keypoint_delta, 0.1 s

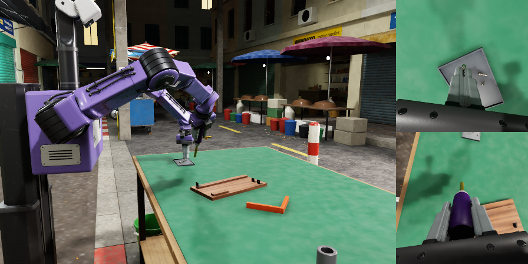R 4 204 1244, -13 77 63, 83 -26 49, 32. L -69 392 1654, 1 100 0, -94 1 34, 2. Base. Camera 1203, 0 15 99, 100 0 0

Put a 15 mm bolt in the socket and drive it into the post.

R500499499509498506492503496 L506480456506499479499498485 B500500500
